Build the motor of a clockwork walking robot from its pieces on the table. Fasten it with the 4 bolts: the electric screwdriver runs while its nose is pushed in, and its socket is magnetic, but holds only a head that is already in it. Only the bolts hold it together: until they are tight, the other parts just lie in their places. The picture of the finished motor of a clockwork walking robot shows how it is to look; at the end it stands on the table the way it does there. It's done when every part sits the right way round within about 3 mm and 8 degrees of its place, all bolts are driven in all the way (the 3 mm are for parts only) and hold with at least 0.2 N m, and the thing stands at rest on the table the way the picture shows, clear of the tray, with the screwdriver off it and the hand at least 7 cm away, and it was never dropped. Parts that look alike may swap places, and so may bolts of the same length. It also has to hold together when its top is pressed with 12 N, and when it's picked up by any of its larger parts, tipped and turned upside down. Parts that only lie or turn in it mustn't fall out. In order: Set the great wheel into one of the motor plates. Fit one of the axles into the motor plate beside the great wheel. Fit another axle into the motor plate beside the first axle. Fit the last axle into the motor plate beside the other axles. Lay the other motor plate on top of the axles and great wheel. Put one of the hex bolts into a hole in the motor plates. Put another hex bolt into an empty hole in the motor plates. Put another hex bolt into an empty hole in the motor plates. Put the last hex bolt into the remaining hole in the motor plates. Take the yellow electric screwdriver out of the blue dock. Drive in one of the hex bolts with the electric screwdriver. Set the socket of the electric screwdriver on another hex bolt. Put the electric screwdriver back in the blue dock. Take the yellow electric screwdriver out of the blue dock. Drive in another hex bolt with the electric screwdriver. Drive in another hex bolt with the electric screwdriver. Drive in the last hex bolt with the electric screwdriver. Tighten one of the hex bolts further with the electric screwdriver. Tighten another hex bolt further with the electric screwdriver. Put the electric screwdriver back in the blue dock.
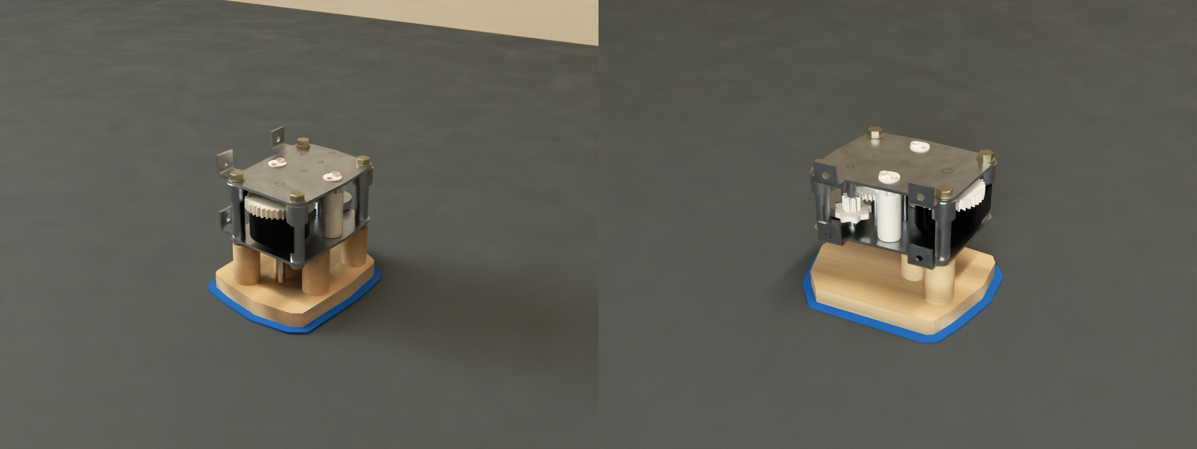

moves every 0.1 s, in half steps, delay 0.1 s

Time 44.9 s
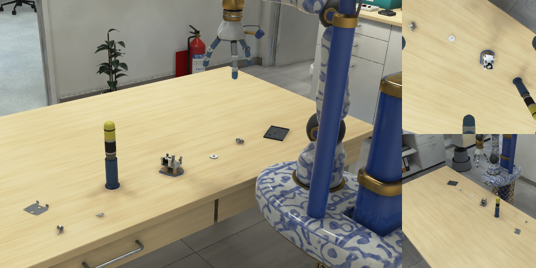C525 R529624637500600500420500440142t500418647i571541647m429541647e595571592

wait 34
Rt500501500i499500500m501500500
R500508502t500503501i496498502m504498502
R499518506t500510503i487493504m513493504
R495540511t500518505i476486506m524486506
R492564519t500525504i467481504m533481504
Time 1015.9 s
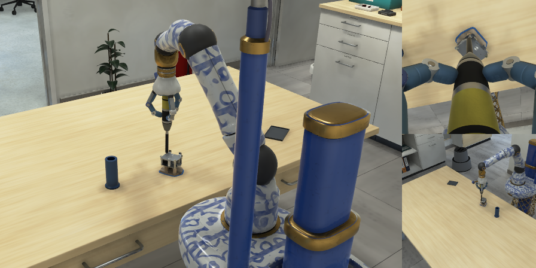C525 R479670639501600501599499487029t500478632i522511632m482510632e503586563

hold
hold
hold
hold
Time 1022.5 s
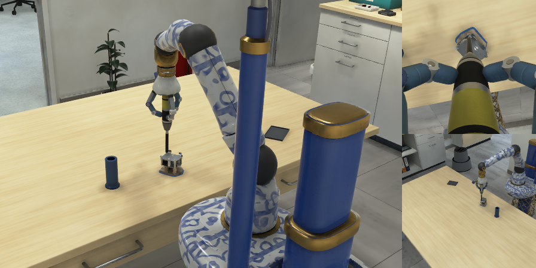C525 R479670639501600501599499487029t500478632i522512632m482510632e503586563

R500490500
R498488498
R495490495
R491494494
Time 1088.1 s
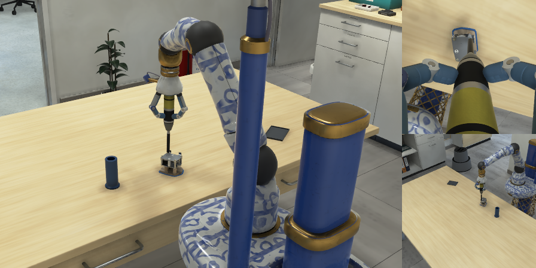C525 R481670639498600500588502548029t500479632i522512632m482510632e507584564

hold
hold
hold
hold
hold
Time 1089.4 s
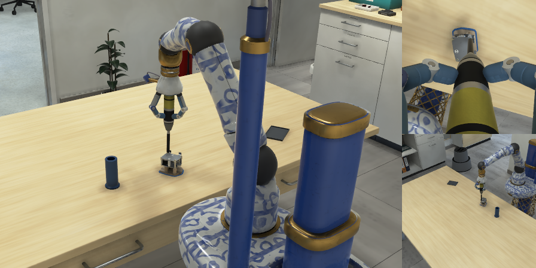C525 R481670639498600500588502548029t500479632i522512632m482510632e507584565

R520500500499500514500
R529500498502500521500
R531502497503500525500
R536506494504500528500
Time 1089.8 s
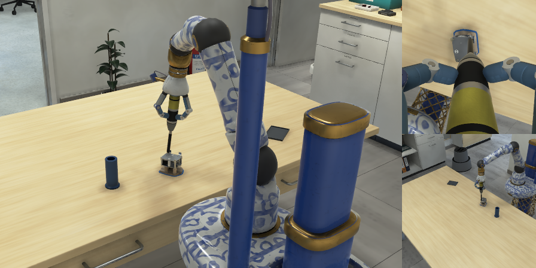C525 R484670639487599500587511548029t500479632i522512632m482510632e512582564

R539508490506500530500
R540510486508500530500
R538512486510502531500
R534512487510502529500
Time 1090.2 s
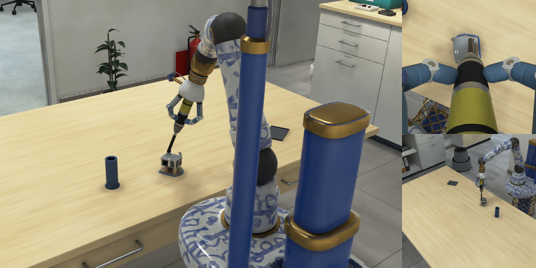C525 R492672637465594505583528549029t500479632i522512632m482510632e523578562

R533512491507500526500
R528512494503500523500
R521512496504500519500
R517508498503500513500
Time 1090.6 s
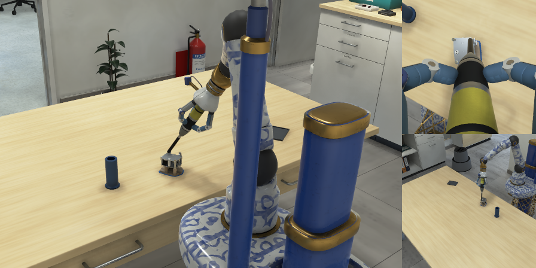C525 R498675635447584510576542550029t500479632i522512632m482510632e529576562

R511504498502500509500
hold
hold
R500498500
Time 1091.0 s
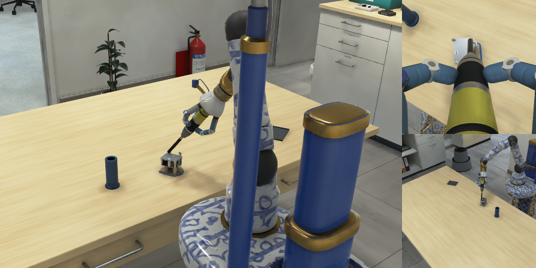C525 R500677635441580512573546551029t500479632i522512632m482510632e531577563

hold
hold
hold
hold
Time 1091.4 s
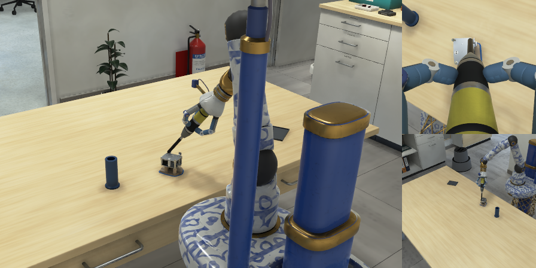C525 R500677635441580511573546551029t500479632i522512632m482510632e531577564

hold
hold
hold
hold
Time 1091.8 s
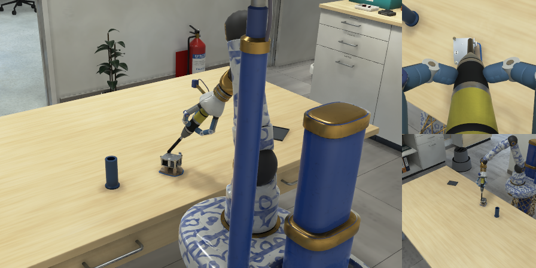C525 R500677635441580511573546551029t500479632i522512632m482510632e531577564

Ri480488485
hold
hold
hold
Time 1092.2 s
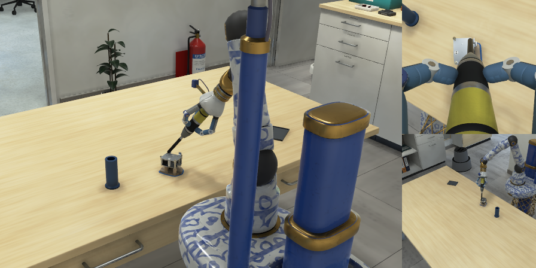C525 R500677635441580511573546551029t500479632i522512632m482510632e531577564

hold
hold
hold
hold
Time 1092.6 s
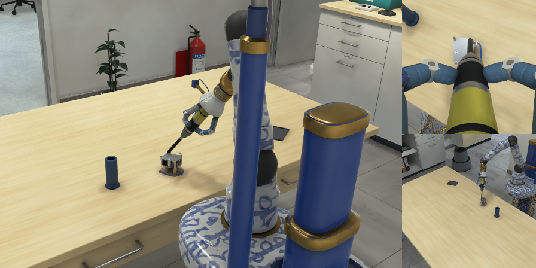C525 R500677635441580511573546551029t500479632i522512632m482510632e531577564

hold
Rm520490484
hold
hold
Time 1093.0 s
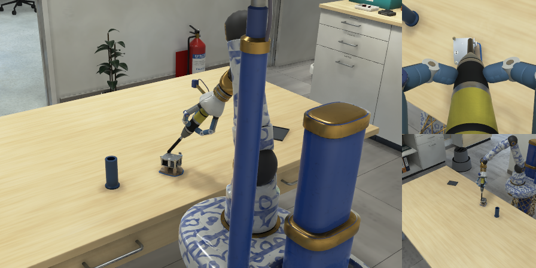C525 R500677635441580511573546551029t500479632i522512632m482510632e531577564

hold
hold
hold
hold
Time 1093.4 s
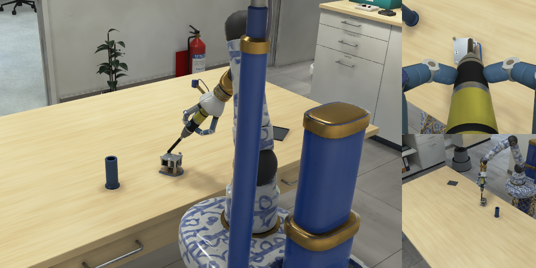C525 R500677635441580511573546551029t500479632i522512632m482510632e531577564

hold
hold
hold
hold
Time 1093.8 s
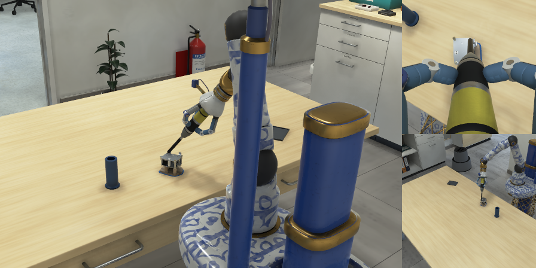C525 R500677635441580511573546551029t500479632i522512632m482510632e531577564

hold
hold
hold
hold
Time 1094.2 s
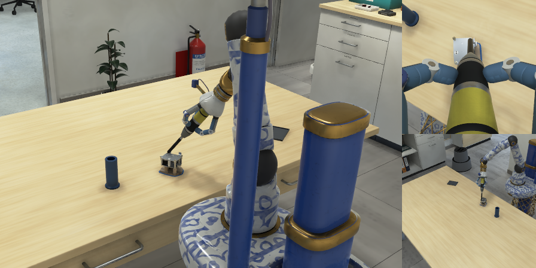C525 R500677635441580511573546551029t500479632i522512632m482510632e531577564

hold
Ri480487485
hold
hold
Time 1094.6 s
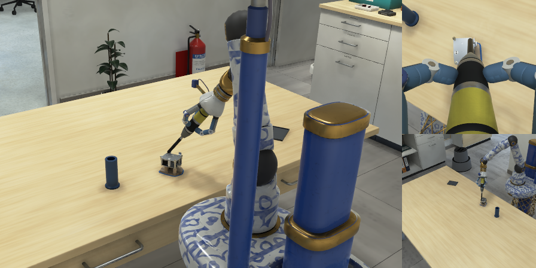C525 R500677635441580511573546551029t500479632i522512632m482510632e531577564

hold
hold
hold
hold
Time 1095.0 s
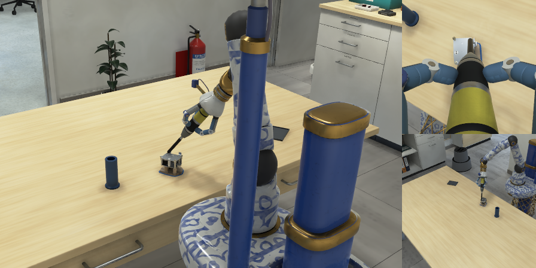C525 R500677635441580511573546551029t500479632i522512632m482510632e531577564

hold
hold
hold
hold
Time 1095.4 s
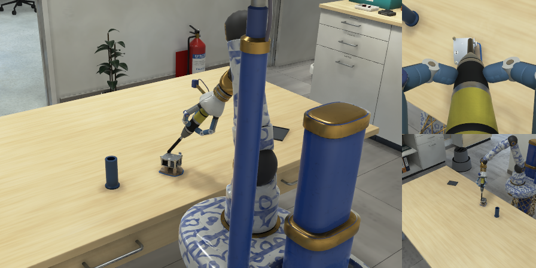C525 R500677635441580511573546551029t500479632i522512632m482510632e531577564

hold
hold
hold
R500500500
hold
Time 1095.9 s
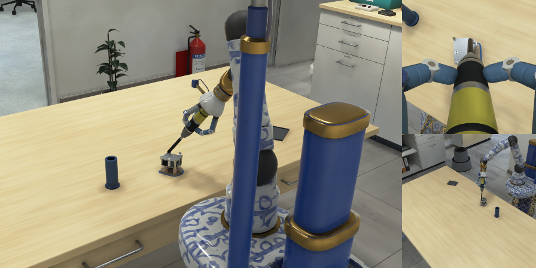C525 R500677635441580511573546551029t500479632i522512632m482510632e531577564

hold
hold
hold
hold
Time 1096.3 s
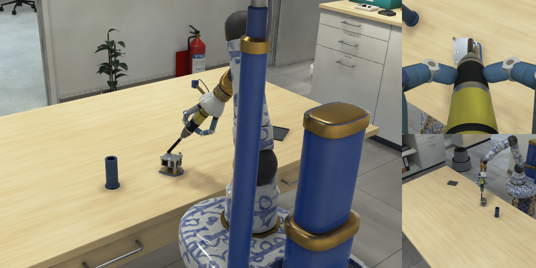C525 R500677635441580511573546551029t500479632i522512632m482510632e531577564

hold
hold
hold
hold
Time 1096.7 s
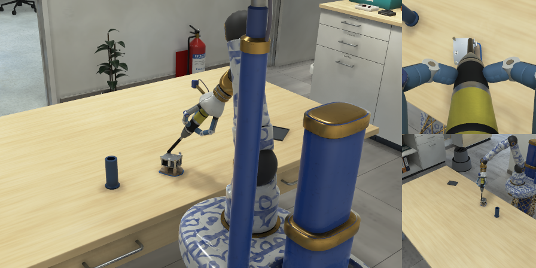C525 R500677635441580511573546551029t500479632i522512632m482510632e531577564

hold
hold
hold
hold
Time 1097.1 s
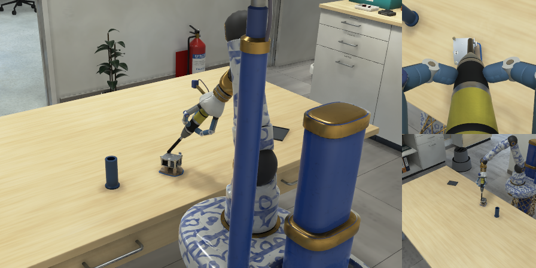C525 R500677635441580511573546551029t500479632i522512632m482510632e531577564

hold
hold
hold
hold
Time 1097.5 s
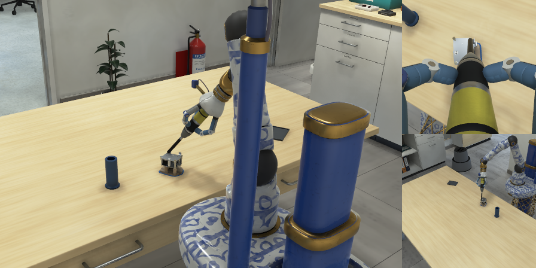C525 R500677635441580511573546551029t500479632i522512632m482510632e531577564

hold
hold
hold
hold
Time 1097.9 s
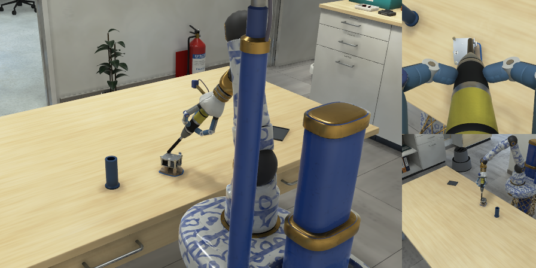C525 R500677635441580511573546551029t500479632i522512632m482510632e531577564

hold
hold
hold
hold
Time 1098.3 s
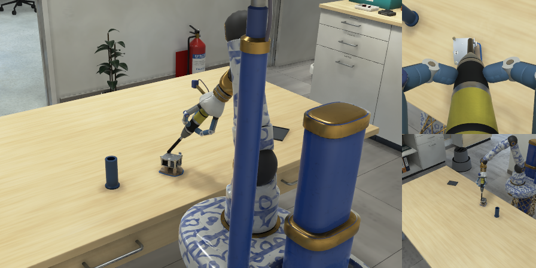C525 R500677635441580511573546551029t500479632i522512632m482510632e531577564

hold
hold
hold
hold
R498496500500500498500i481487485
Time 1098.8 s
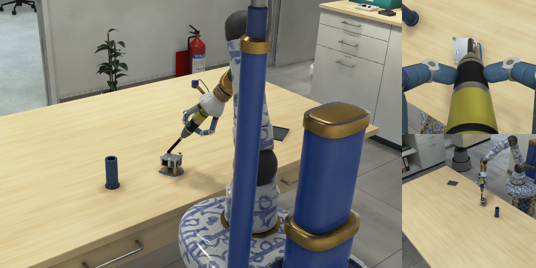C525 R500677635441580511573546551029t500479632i522512632m482510632e531577564

R496494501499500494500
R489490502498500489500
R485486503497500485500
R476482505496500479500
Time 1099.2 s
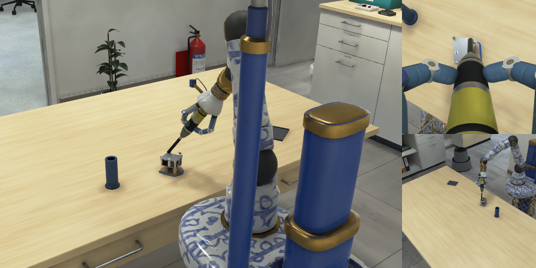C525 R499676635444582511574544550029t500479632i522512632m482510632e530577563

R470480506495500474500
R466482505494500472500
R464482506494500470500
R461484508495500468500
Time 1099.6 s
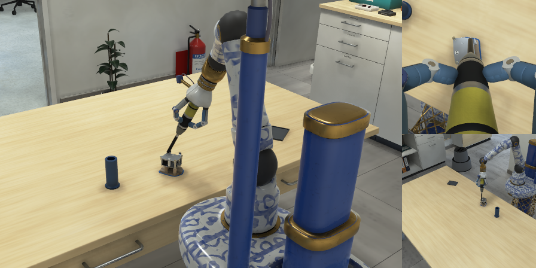C525 R493673636460591507581532549029t500479632i522512632m482510632e526577561

R461486508495500468500
R462488506496502471500
R464492506496502472500i480488486
R470494506497500477500
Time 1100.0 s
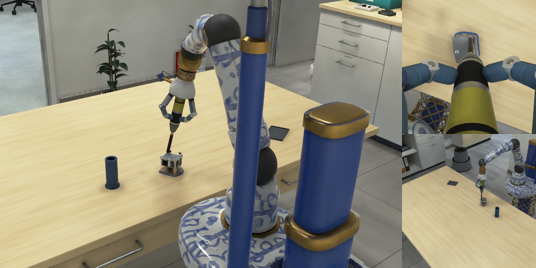C525 R486670638483598503587514548029t500479632i522511632m482510632e516580562

R474496505496498481500
R483498502497500485500
R487498501498500491500m519489484
R494498501501500496500
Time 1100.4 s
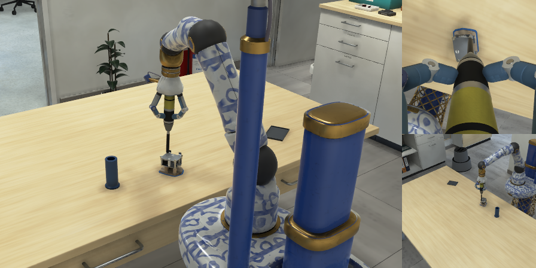C525 R480670639498600501588502548029t500479632i522512632m482510632e508584565

Rt500515490
R500498500500500500500
R502498500
hold
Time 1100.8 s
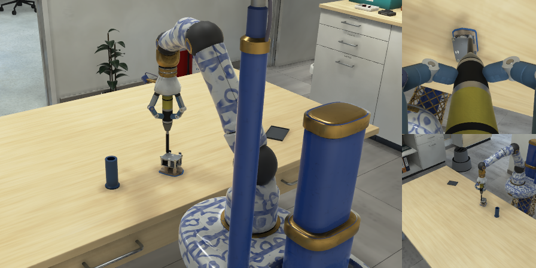C525 R480670639499600501588500548029t500479632i522512632m482510632e507585565

hold
hold
hold
hold
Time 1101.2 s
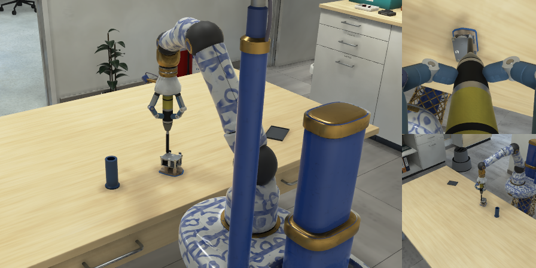C525 R480670639499600500588500548029t500479632i522512632m482510632e507585565

hold
hold
hold
hold
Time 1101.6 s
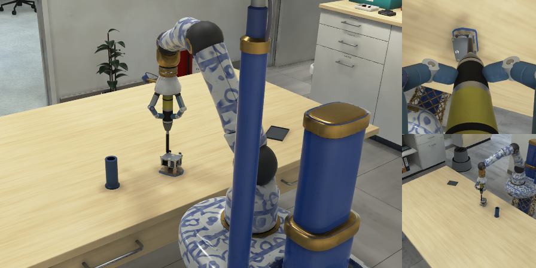C525 R480670639499600500588500548029t500479632i522512632m482510632e507585565

hold
hold
hold
hold
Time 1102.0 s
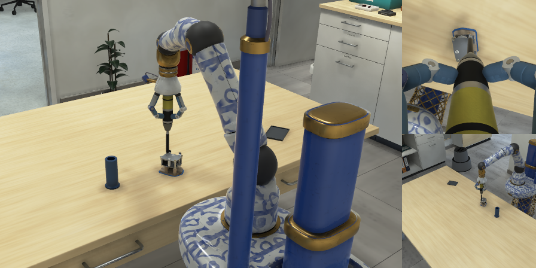C525 R480670639499600500588500548029t500479632i522512632m482510632e507585565

hold
hold
hold
hold
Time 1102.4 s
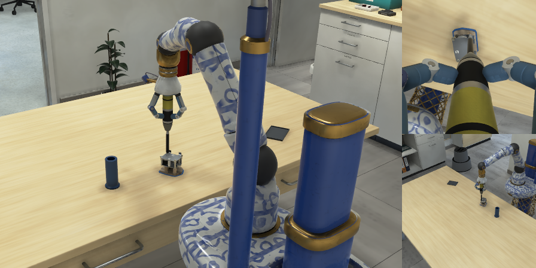C525 R480670639499600500588500548029t500479632i522512632m482510632e507585565

hold
hold
hold
hold
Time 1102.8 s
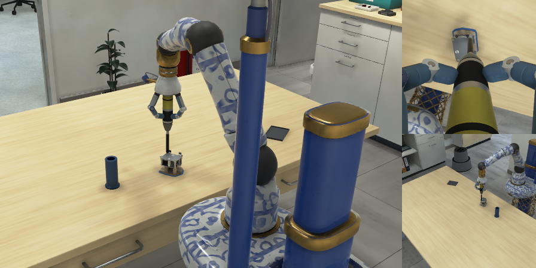C525 R480670639499600500588500548029t500479632i522512632m482510632e507585565

hold
hold
hold
hold
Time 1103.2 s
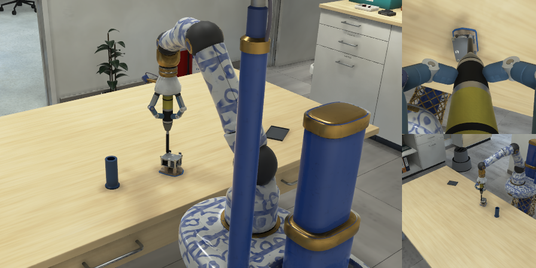C525 R480670639499600500588500548029t500479632i522512632m482510632e507585565

hold
hold
Rm518488485
hold
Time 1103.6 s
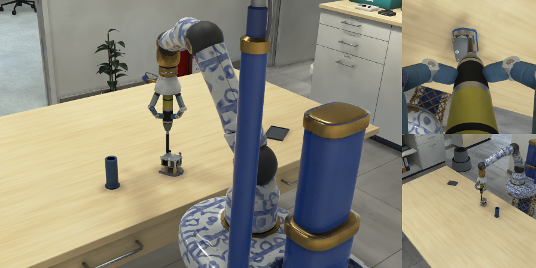C525 R480670639499600500588500548029t500479632i522512632m482510632e507585565

hold
hold
hold
hold
